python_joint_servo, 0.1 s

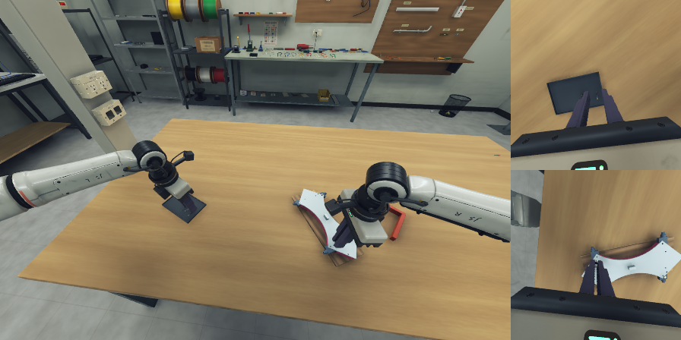R joints 61 60 -75 123 -108 89 -29, 366 -244 73, 0 0 -100, 100 0 0, 6. L joints 73 49 -87 95 -104 73 11, 506 237 48, 11 -8 -99, -59 -81 0, 30. Torso joints 355. Base. Head 0 44. Camera 152 0 568, 72 0 -69, 0 -100 0
right.servo_j([1.067, 1.040, -1.302, 2.141, -1.877, 1.560, -0.498])
right.gripper.move(0.006)
left.servo_j([1.274, 0.847, -1.526, 1.653, -1.808, 1.273, 0.187])
left.gripper.move(0.030)
torso.move(0.355)
base.move(0.000, 0.000, 0.000)
head.move(-0.002, 0.766)

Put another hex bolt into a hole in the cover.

right.servo_j([1.066, 1.035, -1.304, 2.138, -1.880, 1.560, -0.497])
right.gripper.move(0.000)
left.servo_j([1.262, 0.861, -1.527, 1.668, -1.823, 1.247, 0.188])
left.gripper.move(0.009)
